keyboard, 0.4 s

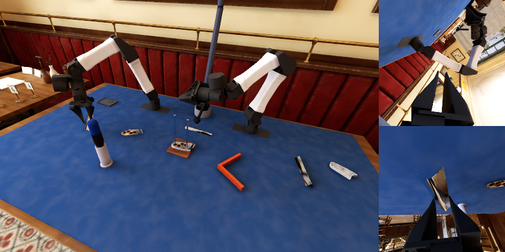R -492 497 716, 19 83 -52, 94 -1 34, 31. L -25 378 753, -85 15 51, -41 -79 -46, 15. Camera 560, 2 58 81, 100 -4 0

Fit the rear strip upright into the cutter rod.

R> d59 r29 s10 k2 q10 l1 x3
